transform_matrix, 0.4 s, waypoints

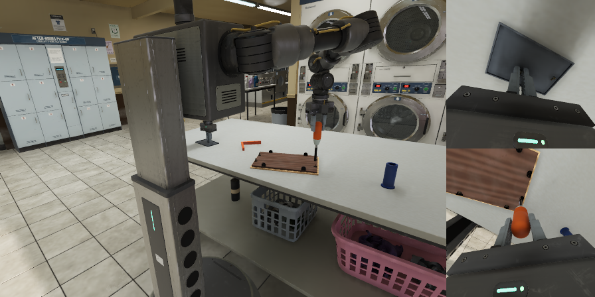R 548 -275 206, 0 1 -100, 77 -64 0, 34. L 579 466 15, 0 0 -100, -7 100 0, 6. Base. Camera -520 -654 492, 70 63 -32, 66 -75 -5
right matrix: 0.643 0.765 0.004 0.548 0.765 -0.643 0.005 -0.275 0.006 -0.001 -1.000 0.206; gripper: 0.034
left matrix: -0.997 -0.071 0.000 0.579 -0.071 0.997 0.000 0.466 0.000 0.000 -1.000 0.015; gripper: 0.006
base: 0.000 0.000 0.000

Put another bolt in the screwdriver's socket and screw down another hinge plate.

right matrix: 0.643 0.765 0.004 0.548 0.765 -0.643 0.005 -0.275 0.006 0.000 -1.000 0.207; gripper: 0.024
left matrix: -0.997 -0.071 0.000 0.578 -0.071 0.997 0.000 0.466 0.000 0.000 -1.000 0.019; gripper: 0.021
